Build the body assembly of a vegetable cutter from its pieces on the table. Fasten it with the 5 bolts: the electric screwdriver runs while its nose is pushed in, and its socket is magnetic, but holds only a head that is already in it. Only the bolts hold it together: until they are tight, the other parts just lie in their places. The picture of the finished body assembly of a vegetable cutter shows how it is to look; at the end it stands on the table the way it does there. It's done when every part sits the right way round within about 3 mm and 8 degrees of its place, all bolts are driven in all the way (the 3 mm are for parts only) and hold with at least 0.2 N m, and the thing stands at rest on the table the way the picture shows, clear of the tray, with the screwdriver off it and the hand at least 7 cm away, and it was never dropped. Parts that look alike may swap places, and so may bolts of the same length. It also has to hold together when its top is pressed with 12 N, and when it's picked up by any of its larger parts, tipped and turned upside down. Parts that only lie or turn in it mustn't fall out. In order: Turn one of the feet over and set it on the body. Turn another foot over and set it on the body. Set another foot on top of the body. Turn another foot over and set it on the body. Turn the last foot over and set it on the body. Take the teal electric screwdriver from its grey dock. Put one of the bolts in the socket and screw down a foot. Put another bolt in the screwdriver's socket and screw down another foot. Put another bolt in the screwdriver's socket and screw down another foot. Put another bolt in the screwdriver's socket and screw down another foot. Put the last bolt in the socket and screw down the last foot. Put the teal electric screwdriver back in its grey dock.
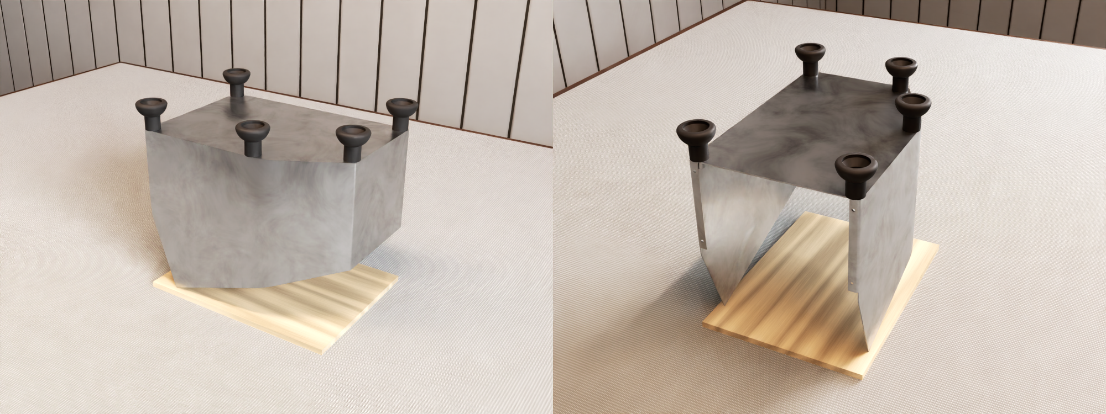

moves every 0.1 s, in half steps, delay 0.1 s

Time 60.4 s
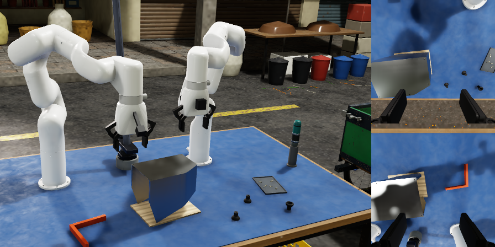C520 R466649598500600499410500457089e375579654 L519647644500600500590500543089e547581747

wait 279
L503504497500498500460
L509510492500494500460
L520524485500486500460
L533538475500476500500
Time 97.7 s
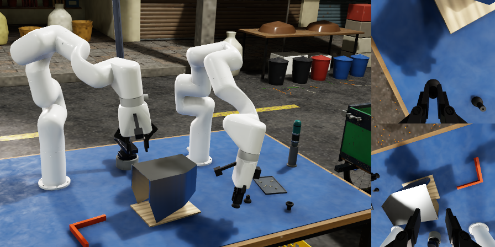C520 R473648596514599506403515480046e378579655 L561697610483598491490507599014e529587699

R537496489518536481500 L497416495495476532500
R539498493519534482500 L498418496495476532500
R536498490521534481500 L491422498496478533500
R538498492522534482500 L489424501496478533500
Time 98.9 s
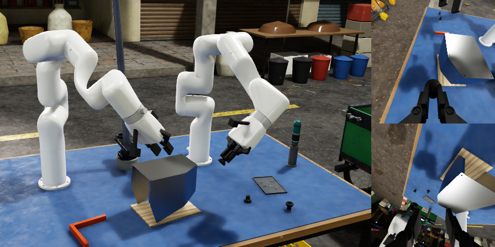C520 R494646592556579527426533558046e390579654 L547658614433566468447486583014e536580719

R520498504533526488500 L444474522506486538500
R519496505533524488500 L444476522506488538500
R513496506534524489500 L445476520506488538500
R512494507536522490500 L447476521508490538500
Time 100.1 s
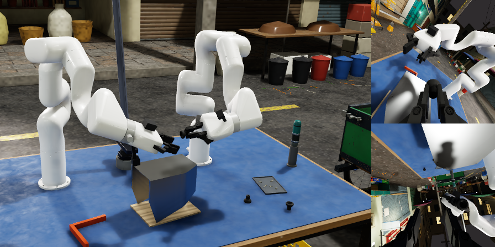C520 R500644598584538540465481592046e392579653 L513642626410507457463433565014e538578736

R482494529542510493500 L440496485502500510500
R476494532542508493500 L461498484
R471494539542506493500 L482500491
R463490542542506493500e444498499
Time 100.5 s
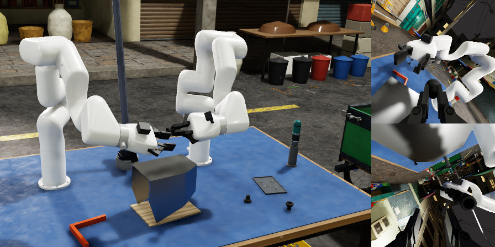C520 R497643604588522542470456585046e387579653 L502641624410500456470429563014e537578735

R461494545541504494500
R461494543537502496500
R469498539528500497500
R476496524518500497500
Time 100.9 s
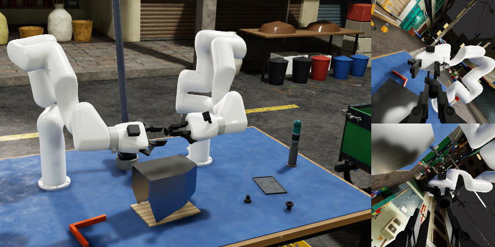C520 R488641614590504543471433568046e373579654 L500641624410500456469429563014e537578735

R487500516510500498500
hold
R499500502
R500498500
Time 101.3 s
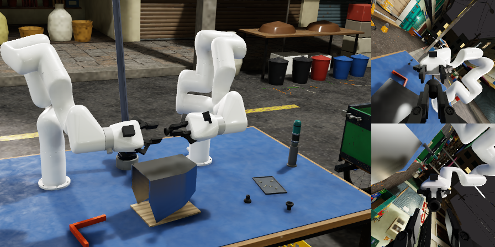C520 R486641617590500543470429564046e371579654 L500641624410500456469429563014e537578735

hold
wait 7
R502500501
R507500503
R517498508
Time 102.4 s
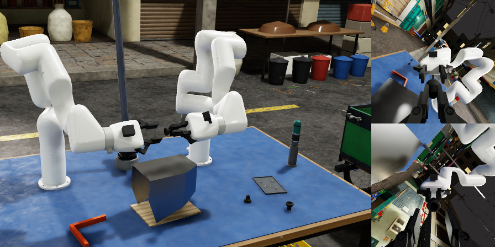C520 R486641617590500543470429564046e371579654 L500641624410500456469429563014e537578735

R527498514
R530498517
R526500516
R516500505
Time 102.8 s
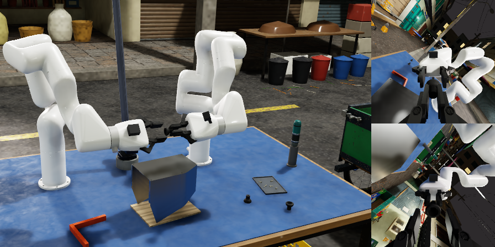C520 R491641619590500543470429564046e373579654 L500641624410500456469429563014e537578735

hold
hold
hold
R500500500500500500460
R500500500500500500460
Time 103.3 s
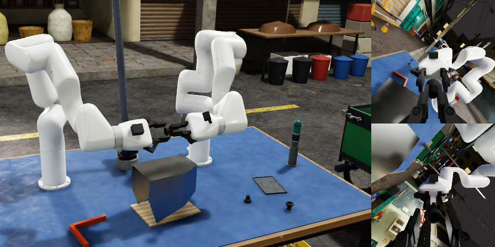C520 R493641620590500543470430564046e375579654 L500641624410500456469429563014e537578735

R500500500500500500460
R500500500500500500460
hold
hold
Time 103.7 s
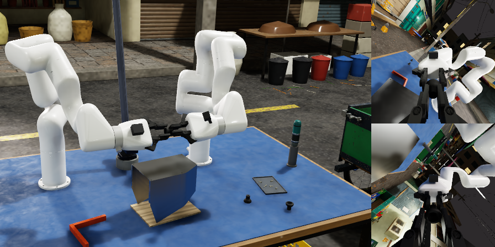C520 R493641620590500543470430564030e375579654 L500641624410500456469429563014e537578735

hold
hold
hold
hold
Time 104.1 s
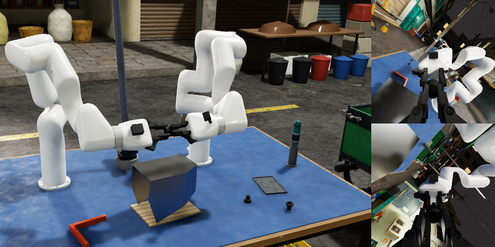C520 R493641620590500543470429564029e375579654 L500641624410500456469429563014e537578735

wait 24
L500500500500500500522
hold
hold
hold
hold
hold
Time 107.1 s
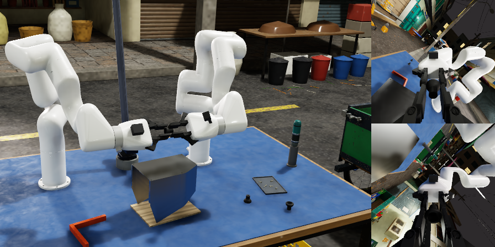C520 R493641620590500543470429564029e375579654 L500641624410500456469429563030e537578735

R498500499 L502500501
R488500496 L512500504
R478502492499500504500 L527500511
R477504494496500515500 L552510519505500494500
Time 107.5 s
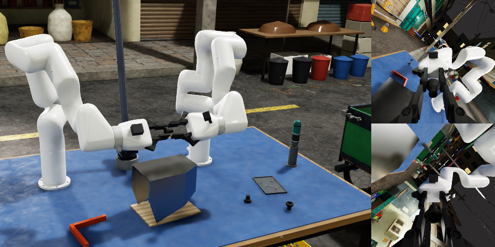C520 R492641620590500543470430564029e374579654 L501641624410500456469429563036e537578735

R483508502494498526500 L568520524510500488503
R485512503491500534500 L573530521516500480503
R482512503488502537500e447510514 L561540516523500475503
R479512504487502538500 L556546514527500470494
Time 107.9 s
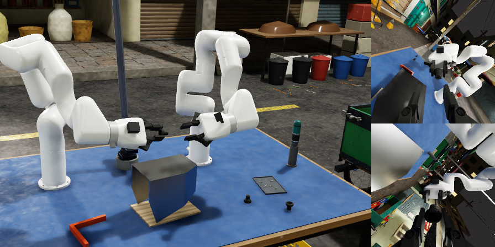C520 R488642620589516543481428567029e366580656 L513644628411510456463428559040e538578738

R481512505487502541500 L554546513525498469500
R482510503487502538500 L552542511525498469500
R482508503487504538500 L552544511525496469505
R480512502487504538500 L554544510525496469500
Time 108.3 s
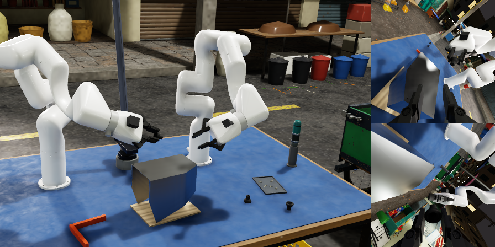C520 R484645620582543539501432573029e358582660 L525654631416535459448427545033e538578740

R481514505486504540500 L555546511525496469500
R479514504487504538500 L554544513525494469500
R479512504487504538500 L552542511524494470500
R478510502487504538500 L555542511522494469500
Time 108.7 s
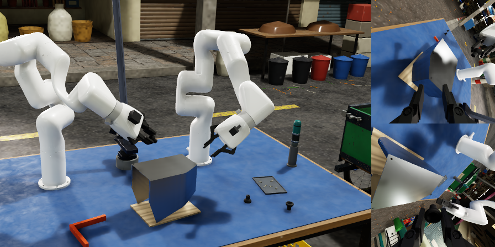C520 R480647621568566531521442578029e358582665 L536663634427559465432433530034e537578740

R479510504487504538500 L556544514522494469500
R479512504487504538500 L554546515524492468500
R479512504487506538500 L554546515524490468500
R479512504487506538500 L553546514522492466500
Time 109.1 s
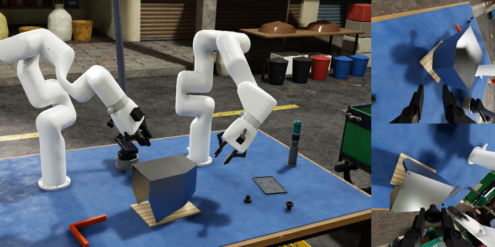C520 R475649621549584522537456582029e360581670 L547672636443577472418446517034e536578738

R479510504486506537500 L554544513521492468500
R479510504484506539500 L554544513521492468500
R479510504484506539500 L551542513521490468500
R479514504486506537500 L552540511519490467500
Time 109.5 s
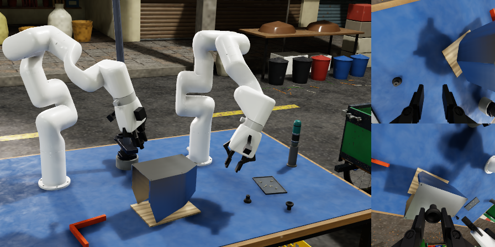C520 R471651622526596511550477583029e365580671 L559681639463591483407464505034e536578734

R479520504485504534500 L551544513519490467500
R483532505489504527500 L554544513518490465500
R489542504493502518500 L551546513516490467500
R494540501 L541554510513492474500
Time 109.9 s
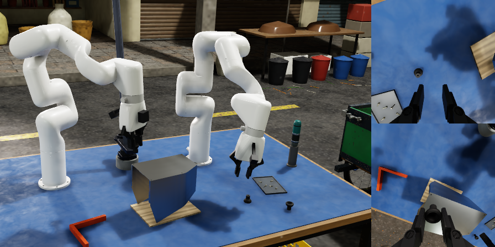C520 R467655623504600501556497583029e370579671 L570689642486599493401486494034e536578729

R497528500499500502500 L523564506508496483500
L509556502505498491500
L502538501
L500518500
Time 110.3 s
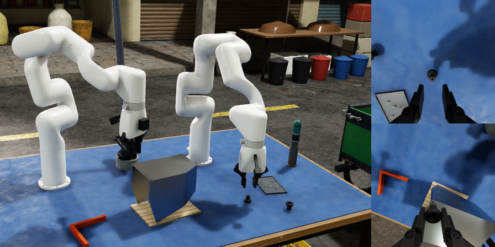C520 R466662623500600500557500582029e372579670 L576701643499600500401499490034e536580720

R500502500
hold
hold
L499500502
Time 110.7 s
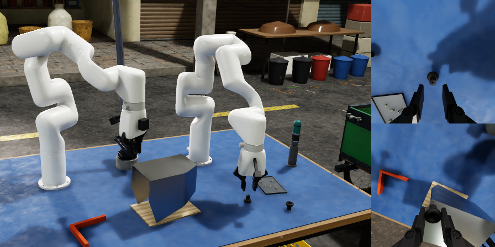C520 R466662623500600500557500582029e372579670 L576703643500600500401500490034e536580718

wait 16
R500502500 L500504500
R500510500 L501512498
R500518500 L501524498
R498522499 L501534498
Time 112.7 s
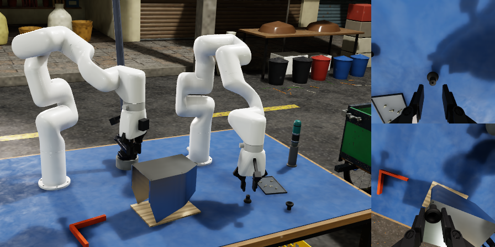C520 R466663623500600500557500582029e373579670 L576705643500600500401500490034e537581716

R501520498 L500538500
R501516498 L499532502
R500512500 L500518500
R500504500 L500508500
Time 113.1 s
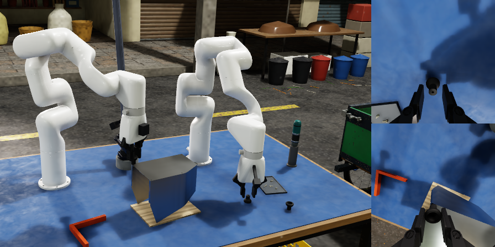C520 R466666622500600500557500582029e373579669 L576711643500600500401500490034e537582712

hold
hold
R500500500500500500515 L500500500500500500466
hold
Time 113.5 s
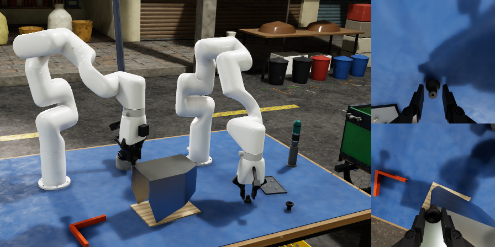C520 R466667623500600500557500582029e373579669 L576712643500600500401500490034e537582711

hold
hold
hold
hold
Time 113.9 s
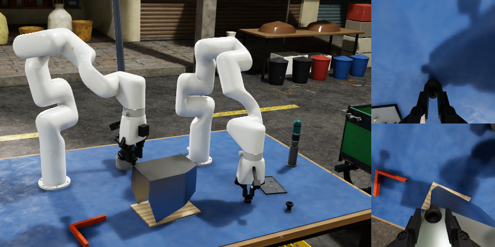C520 R466667622500600500557500582045e373579669 L576712643500600500401500490014e537582711

hold
hold
hold
hold
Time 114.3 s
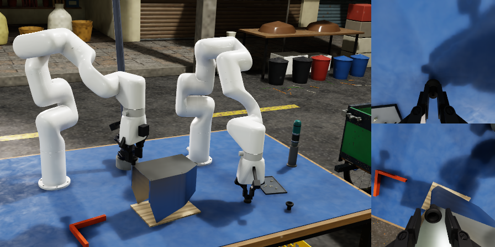C520 R466667622500600500557500582045e373579669 L576712643500600500401500490014e537582711

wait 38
R500494500 L500494500
R499482502 L500482500
R507464498501500496505 L494460498497500503500
R522446492506500489500 L483438496495502509500
R545448482509500482500 L469428493492504519500
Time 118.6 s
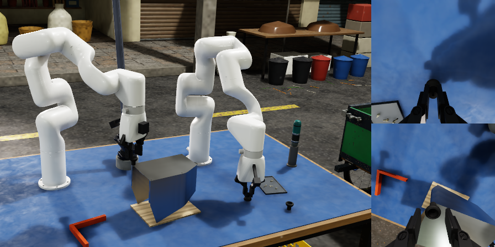C520 R466664623501600500556500583045e372579670 L575708643499600499401499490014e537581714

R565466473513500474496 L455434489487504528500
R576486469517500470500 L446442485485504534500
R581486463518500465500 L443444485484504536500
R580486464516500464500 L444446486484504536500
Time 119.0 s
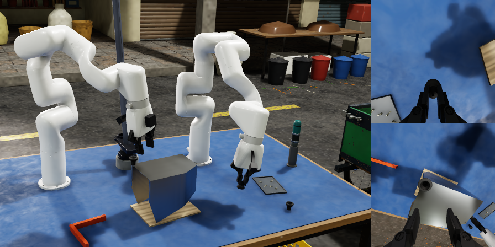C520 R480655617520597510555480581046e379578665 L566693640480597490402479494014e535579727

R583490464516500464500 L446448487482504535500
R579492466516502464500 L444450486482504535500
R574492472516500464500 L446450487482504535500
R564488475517500463500 L444448486481504536500
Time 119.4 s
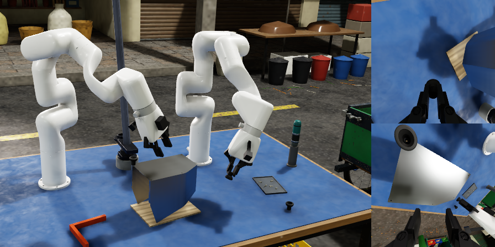C520 R494653611540590519548462579046e385578660 L556684638460590481409459499014e535578732

R554488477517500463500 L444450486481504536500
R540488479517502463500 L443452485480504535500
R528488487517502463500 L444450486480502535500
R516488493516500464500 L446448487480502535500
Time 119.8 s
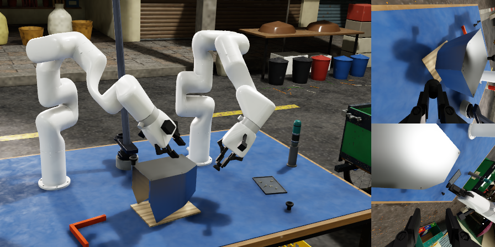C520 R506650606563572530535440572046e392579655 L543673635438572470423437510014e535578736

R508486499516500464500 L446448487480502535500
R496488502518500465500 L445448489480504535500e509500508
R485486509519500464500 L445446489480502535500
R474484513519500464500 L445448489481502533500
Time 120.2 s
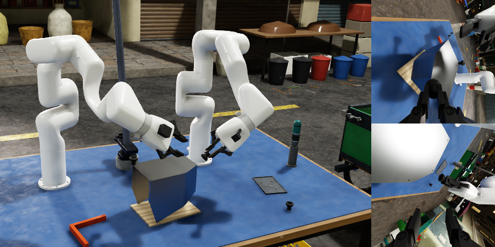C520 R508648605576554536520427566046e392579655 L533663633424554463437425520014e536578737

R467482519518500465500 L443448488481502533500
R454482525516500464500 L446450487481502533500
R441482532516500464500 L448450489480500535500
R436486535516500467500 L448450489480500535500
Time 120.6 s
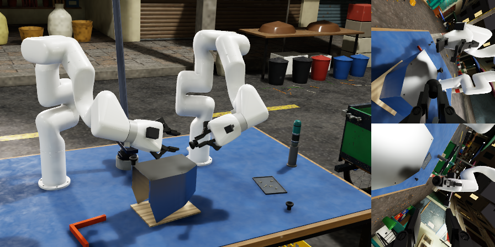C520 R501644609587529541501417556046e387579656 L522652630414529459456416531014e536578738

R436484535517500470500 L444448486479500532500
R446488529514498476500 L440458482483500527500
R459490519509498482500 L430474475489500517500
R481494511505498491500 L440492475495500509500
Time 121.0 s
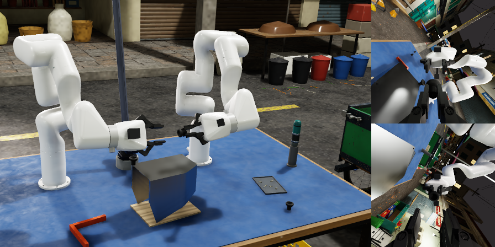C520 R488641616591505542483413547046e380578660 L510642627410504457475413543014e536578736

R492500504 L458496482
R499500502 L479500491
L491500495
hold
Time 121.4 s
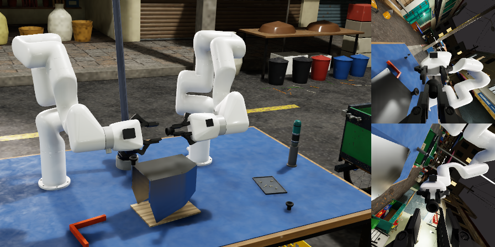C520 R486641617590501543479413545046e379578661 L501640623410499457479413545014e535578733

hold
hold
hold
R500500500 L500500500
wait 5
R504500501
R513498503
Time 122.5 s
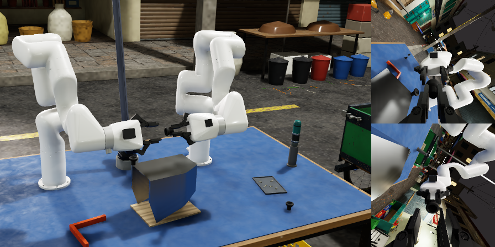C520 R486641617590501543479413545046e379578660 L501641623410500457479413545014e535578733

R523498506
R534498509
R531500509
R522500510
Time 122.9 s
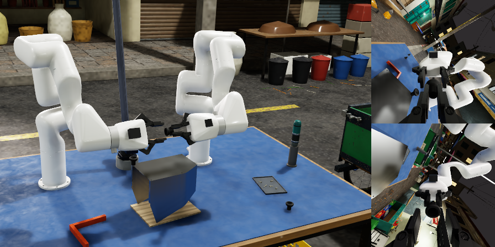C520 R491640618590501543479413545046e381578660 L501641623410500457479413545014e535578733

R512500504
hold
hold
R500500500500500500460
R500500500500500500460
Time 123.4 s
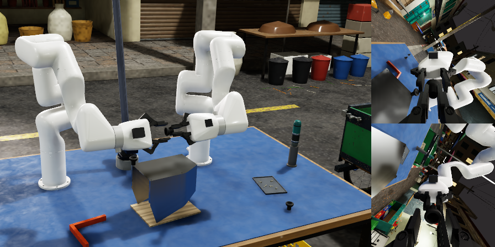C520 R493640619590501543479413545046e382578659 L501641623410500457479413545014e535578733

R500500500500500500460
R498500499500500500460
R498500499500500500464
hold
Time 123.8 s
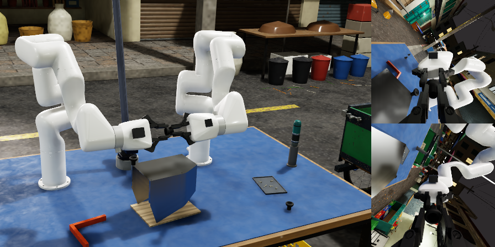C520 R493641619590501543479413545030e382578659 L501640623410500457479413545014e535578733

R500500500
hold
hold
hold
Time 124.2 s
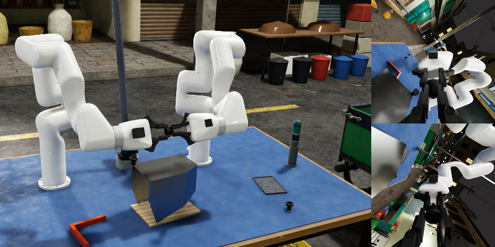C520 R493641619590501543479413545029e382578659 L501641623410500457479413545014e535578733

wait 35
L500500500500500500522
hold
hold
hold
hold
hold
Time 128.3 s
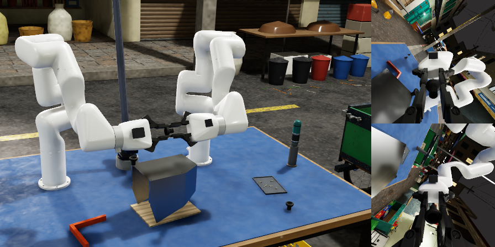C520 R493641619590501543479413545029e382578659 L501641623410500457479413545036e535578733

R496500499 L503500503
R487500494 L514502508
R482502488497500503500 L534504515503500497510
R487506484493500515500 L562512522505500491500
